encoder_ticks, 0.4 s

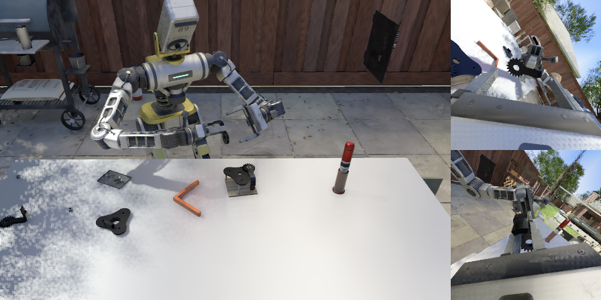R joints 61 40 -60 93 -38 44 -116, 490 -5 962, 6 100 -7, 71 0 71, 20. L joints 41 27 -22 91 -66 69 -12, 496 57 960, 6 -100 -6, -70 -9 71, 110. Torso joints 287. Base. Camera 1497 -578 1685, -70 41 -58, 50 86 1
2738,2503,1366,3103,1612,2547,728,20,2510,2357,1798,3079,1291,2834,1907,110,287,0,0,2048

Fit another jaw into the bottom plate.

2737,2504,1367,3104,1613,2547,727,0,2517,2325,1770,3085,1259,2791,1917,110,287,0,0,2048
